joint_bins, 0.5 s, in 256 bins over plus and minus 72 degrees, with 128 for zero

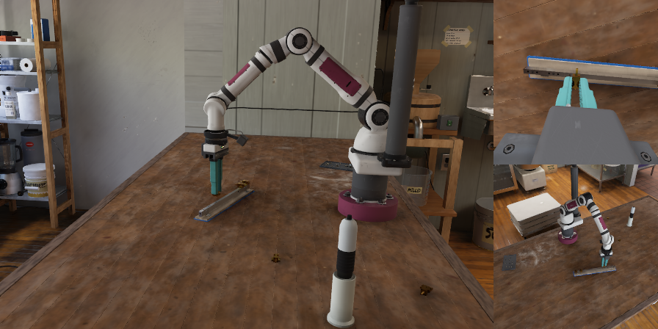R joints -7 44 91 -14 53 13, 444 56 65, -1 0 -100, -35 -94 0, 11. Camera 251 1308 470, 8 -96 -25, -100 -9 2

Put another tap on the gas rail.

127 131 128 129 123 131 1
